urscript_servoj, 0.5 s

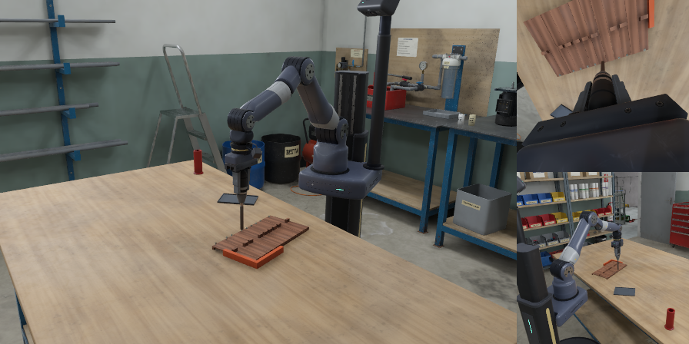R joints 10 51 56 0 73 -91, 629 -97 164, 0 0 -100, 99 -15 0, 35. Torso joints 466. Base. Camera 1839 624 660, -84 -46 -30, -48 88 0
servoj([0.1661, 0.8848, 0.9843, -0.0063, 1.2662, -1.5857])
rq_move(173)
set_torso([0.466])
set_base([0.000, 0.000, 0.0000])

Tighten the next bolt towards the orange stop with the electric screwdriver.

servoj([0.1654, 0.8946, 0.9895, -0.0082, 1.2525, -1.5840])
rq_move(253)
set_base([0.000, 0.000, 0.0001])
